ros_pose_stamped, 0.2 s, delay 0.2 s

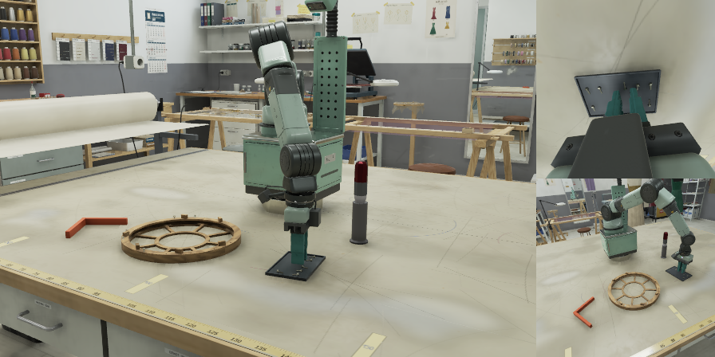R 451 275 30, 0 0 -100, 96 27 0, 17. Camera 1460 827 465, -83 -52 -22, -53 85 0
pose: {position: {x: 0.4512, y: 0.2749, z: 0.0304}, orientation: {x: 0.604, y: 0.797, z: -0.001, w: 0.001}}
gripper: {position: 0.0172}

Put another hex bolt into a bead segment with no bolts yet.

pose: {position: {x: 0.4512, y: 0.2749, z: 0.0250}, orientation: {x: 0.601, y: 0.799, z: 0.000, w: 0.001}}
gripper: {position: 0.0112}
